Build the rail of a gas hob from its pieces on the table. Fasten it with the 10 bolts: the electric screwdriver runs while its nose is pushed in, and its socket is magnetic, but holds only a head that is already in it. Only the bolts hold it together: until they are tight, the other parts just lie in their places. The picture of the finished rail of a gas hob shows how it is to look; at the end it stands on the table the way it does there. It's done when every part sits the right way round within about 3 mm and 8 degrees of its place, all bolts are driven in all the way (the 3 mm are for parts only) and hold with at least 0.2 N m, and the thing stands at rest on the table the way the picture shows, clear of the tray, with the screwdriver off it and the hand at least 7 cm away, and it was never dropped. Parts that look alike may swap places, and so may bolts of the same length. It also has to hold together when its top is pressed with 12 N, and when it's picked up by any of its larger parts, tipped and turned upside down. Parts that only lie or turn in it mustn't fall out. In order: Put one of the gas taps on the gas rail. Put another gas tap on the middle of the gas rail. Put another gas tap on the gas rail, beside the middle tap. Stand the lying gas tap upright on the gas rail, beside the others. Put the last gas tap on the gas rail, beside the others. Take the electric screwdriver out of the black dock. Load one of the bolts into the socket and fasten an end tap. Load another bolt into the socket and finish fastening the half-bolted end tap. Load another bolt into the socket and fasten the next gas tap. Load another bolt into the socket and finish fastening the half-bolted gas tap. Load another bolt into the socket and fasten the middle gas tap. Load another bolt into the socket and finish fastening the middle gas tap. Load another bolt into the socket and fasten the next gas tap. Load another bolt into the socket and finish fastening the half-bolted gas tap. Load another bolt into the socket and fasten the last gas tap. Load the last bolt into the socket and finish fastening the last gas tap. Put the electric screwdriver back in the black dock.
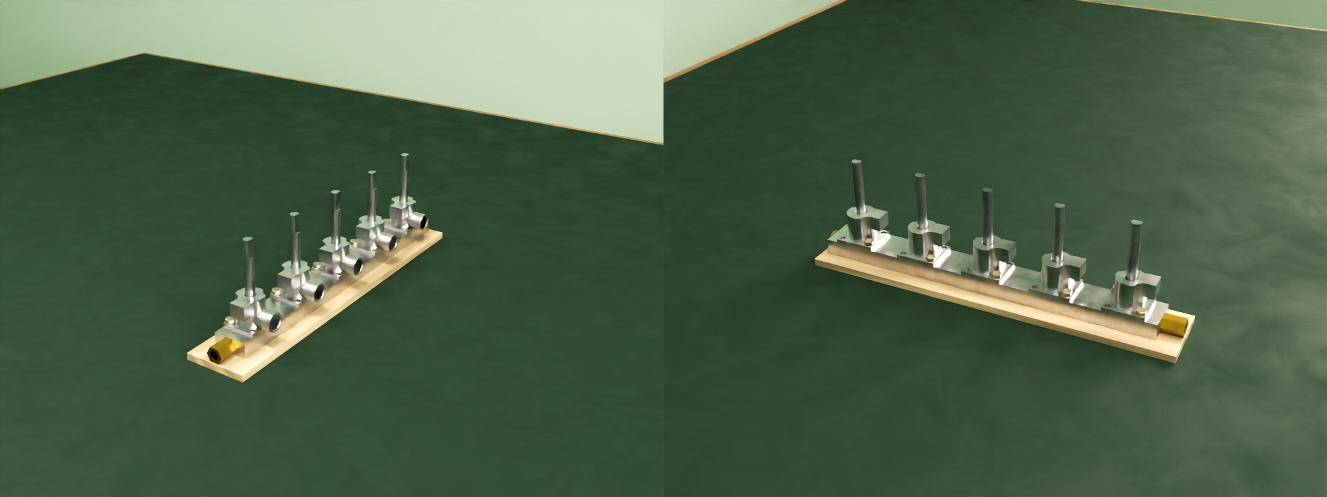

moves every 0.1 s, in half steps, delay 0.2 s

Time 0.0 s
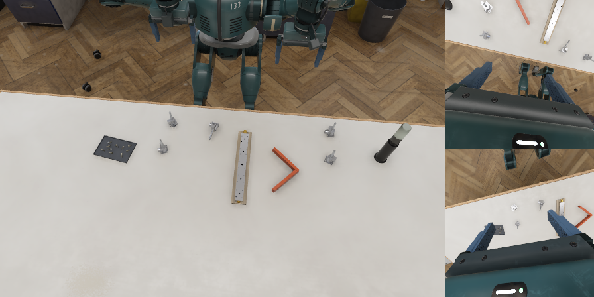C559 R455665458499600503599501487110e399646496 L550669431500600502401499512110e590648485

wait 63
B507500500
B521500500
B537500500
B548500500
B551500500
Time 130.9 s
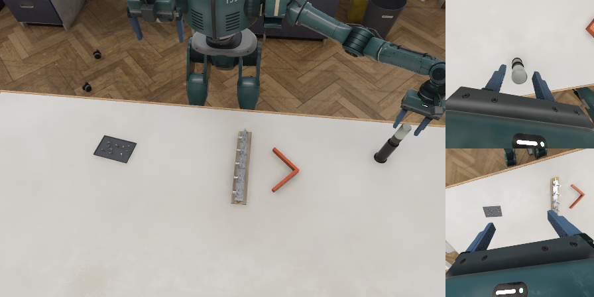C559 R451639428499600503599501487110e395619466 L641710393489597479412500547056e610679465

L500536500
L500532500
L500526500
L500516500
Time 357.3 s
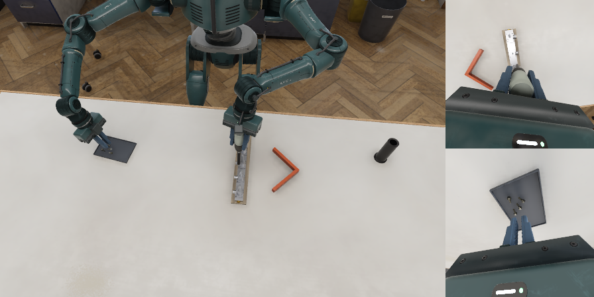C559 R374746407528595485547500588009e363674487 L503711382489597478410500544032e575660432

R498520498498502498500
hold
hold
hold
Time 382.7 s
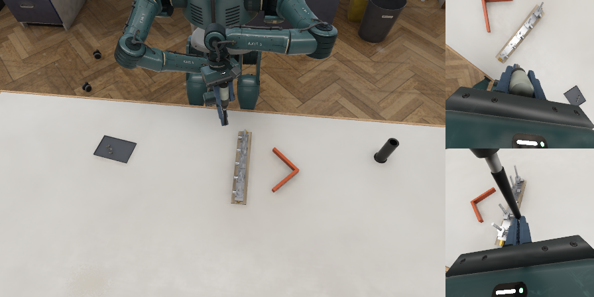C559 R492728415521555419403503476003e419663442 L493692412510597477408500461032e563646430

hold
hold
hold
hold
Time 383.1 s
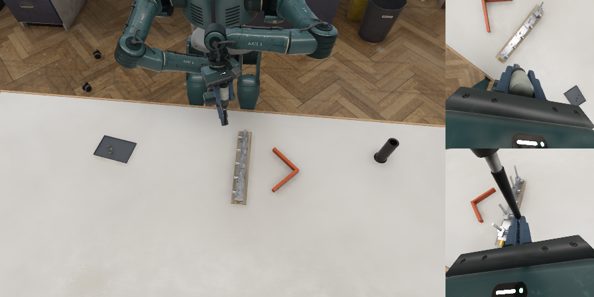C559 R492728415521555419403503477003e419662442 L493691412509597478408500461032e563646430

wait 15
R500504500500500500514
R500504500500500500507
hold
R500502502
hold
hold
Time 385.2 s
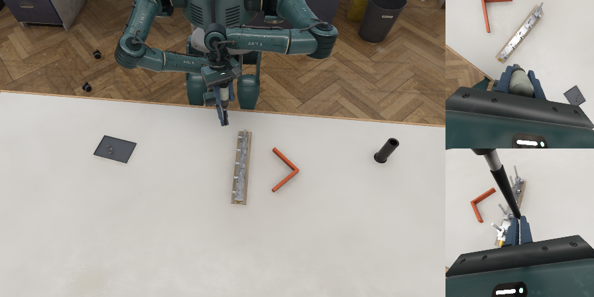C559 R492728415521555419403503477009e419663442 L493691412509597477408500461032e563646430

R500500502 L500498500
R491504513502498500500 L503490494
R479510525504494500500 L508482481500504500500e509488505
R460510517504492500500 L517490458500508500500
R440510503504488498500 L527504435502512500500
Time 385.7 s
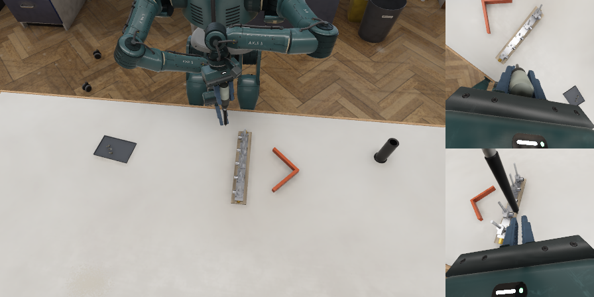C559 R491729417522556420403503475009e419663442 L493690411509597477408500462032e563646430

R431508494502486496500 L531512422502514500500
R429508494501488494500 L533514420500516500500
R431508494502488496500e397508552 L533514422498516500500
R431508494500488496500e391526567 L533514422498514500500
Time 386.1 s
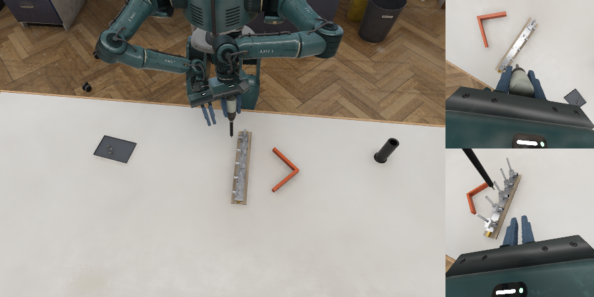C559 R478731418530557423406506467009e404661446 L499691397507597477404500471032e568647431

R427510492498486496500e396528578 L531514422498514500500
R427510492496486498500e405528585 L531520422500516498500
R430502490494486501500e421516584 L523528441500512498500
R429506492492484503500 L514544464498506500500
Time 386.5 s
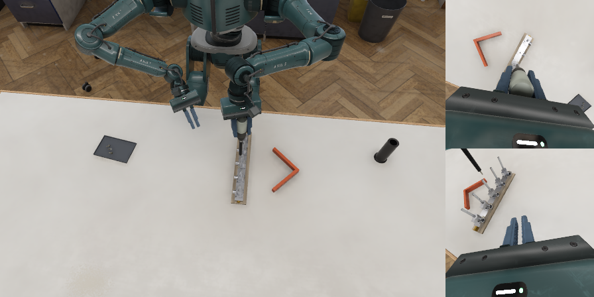C559 R463733416540555427410509458009e381664459 L507695379504597476402500482032e570650431

R427508492491482505500 L506552483498504500500
R429508492491480509500 L502550496
R429508494489478513500 L500542500
R429508494488476516500 L498532500
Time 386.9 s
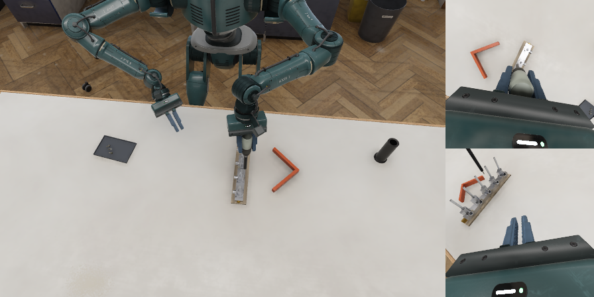C559 R447734414547552429416503446009e366665476 L510705372504597476401500487032e570655431

R431510496490474519500 L498516500
R435512495493474523500
R439510495493476523500
R441510497495476523500
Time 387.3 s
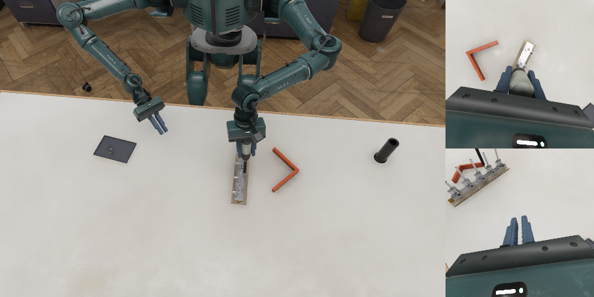C559 R432736413554553434428488432009e360663489 L509711372504597475401500487032e570658430

R443508496495474525500
R447508496497474527500
R447510496499476526500
R451510498501478526500e500486498
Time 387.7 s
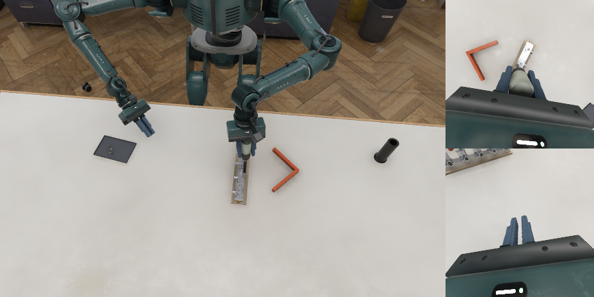C559 R420738412555560442446473420009e358661494 L509711372503597476401500487032e570658430

R449510498503478526500
R449510498503478526500
R452510500505476528500e501494494
R452510500507478529500 L500500500
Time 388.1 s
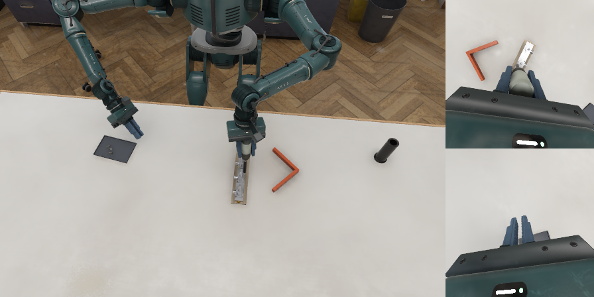C559 R409739411552571452467465412009e358658494 L509710372503597476401500487032e570658430

R452510500507480529500e503498490
R453508497507480529500
R454510499511482529500e505502487
R456506499511482529500 Le500494500
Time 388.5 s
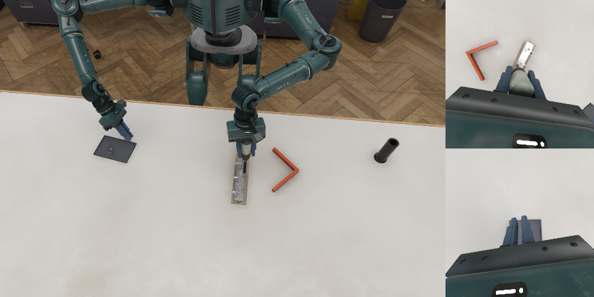C559 R399742411542583464491465407009e358656492 L509711372503597476401500487032e570658430

R456508501511484529500e506502483
R456506499512484531500e506508483
R454510501514486531500
R455504497514488531500e511502477
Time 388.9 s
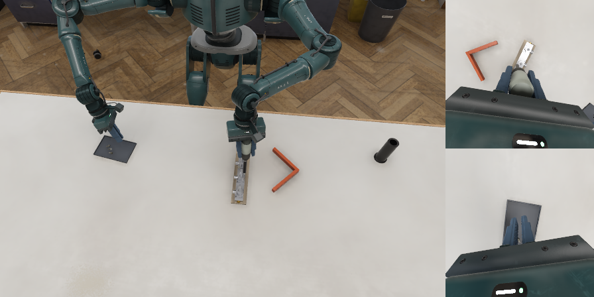C559 R390744411527593476510473404009e360656489 L509711372503597476401500487032e570658430

R454506499516490530500 Le500494500
R456504499516490530500e511502475
R458504499512492531500
R458514503512498531500e513512476
